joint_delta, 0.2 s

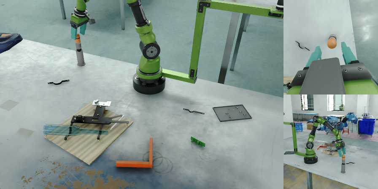R joints 54 14 -47 106 2 55 -28, -32 -437 194, -2 -30 -95, -100 7 -1, 63. Camera 1054 430 787, -73 -33 -60, -41 91 0

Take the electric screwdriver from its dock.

R505552487508577457463490
